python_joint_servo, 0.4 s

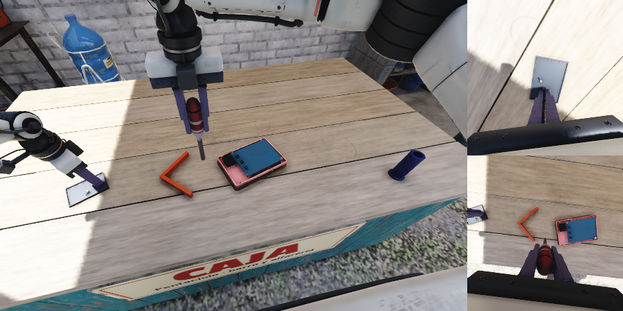R joints 108 6 -100 69 -71 88 61, 513 -1 243, 1 0 -100, 0 -100 0, 30. L joints 95 40 -129 64 -64 53 148, 575 349 16, 9 -9 -99, 72 69 0, 4. Torso joints 345. Base. Camera 146 -16 551, 64 -13 -76, -20 -98 0
right.servo_j([1.880, 0.104, -1.752, 1.198, -1.241, 1.543, 1.065])
right.gripper.move(0.030)
left.servo_j([1.654, 0.706, -2.257, 1.121, -1.122, 0.932, 2.585])
left.gripper.move(0.004)
torso.move(0.345)
base.move(0.000, 0.000, 0.000)

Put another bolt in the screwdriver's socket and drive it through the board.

right.servo_j([1.879, 0.104, -1.751, 1.199, -1.242, 1.543, 1.066])
right.gripper.move(0.001)
left.servo_j([1.620, 0.601, -2.247, 1.002, -1.151, 1.062, 2.613])
left.gripper.move(0.007)
torso.move(0.348)
